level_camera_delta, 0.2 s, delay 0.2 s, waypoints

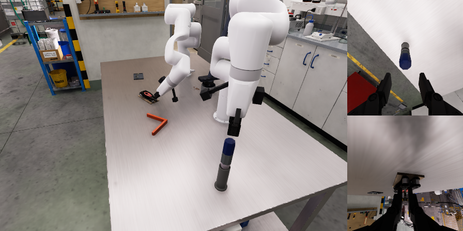R -93 583 1098, -55 74 38, -56 0 -83, 11. L 180 349 475, 0 100 0, 29 0 96, 54. Camera 645, 0 56 83, 100 0 0

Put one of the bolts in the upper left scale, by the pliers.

R500503500500500500489 L500500500501500500500
